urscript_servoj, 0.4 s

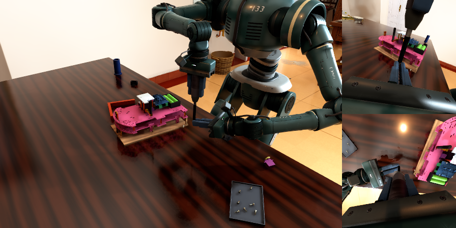R joints 91 1 -89 80 -90 92 59, 437 78 220, 1 0 -100, 34 -94 0, 31. L joints 11 43 -36 101 -63 37 -82, 436 88 98, 33 -92 -22, -94 -34 0, 4. Torso joints 398. Base. Camera 1031 685 634, -53 -67 -51, -78 62 0
servoj([1.5898, 0.0127, -1.5454, 1.3936, -1.5625, 1.5982, 1.0315]) # right
rq_move(182) # right
servoj([0.1958, 0.7529, -0.6233, 1.7667, -1.0986, 0.6407, -1.4258]) # left
rq_move(245) # left
set_torso([0.398])
set_base([0.000, 0.000, 0.0000])

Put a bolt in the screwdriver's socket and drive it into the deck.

servoj([1.5929, 0.0156, -1.5414, 1.3966, -1.5590, 1.5990, 1.0316]) # right
rq_move(254) # right
servoj([0.1954, 0.7532, -0.6219, 1.7684, -1.0970, 0.6403, -1.4262]) # left
rq_move(218) # left
